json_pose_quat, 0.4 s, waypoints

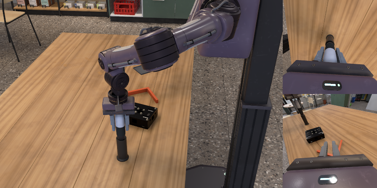R 342 -221 143, 56 72 -42, 79 -61 0, 14. L 395 274 152, 0 -2 -100, 99 17 0, 38. Base. Camera 144 1197 896, 15 -83 -53, -99 -16 -3
{"right": {"position": [0.342, -0.221, 0.143], "rotation": [0.237, -0.755, -0.370, -0.486], "gripper": 0.014}, "left": {"position": [0.395, 0.274, 0.152], "rotation": [0.007, 0.644, 0.765, -0.006], "gripper": 0.038}, "base": [0.000, 0.000, 0.000]}

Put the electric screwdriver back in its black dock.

{"right": {"rotation": [0.237, -0.756, -0.370, -0.485]}, "left": {"position": [0.395, 0.273, 0.152], "rotation": [0.009, 0.644, 0.765, -0.007], "gripper": 0.048}}
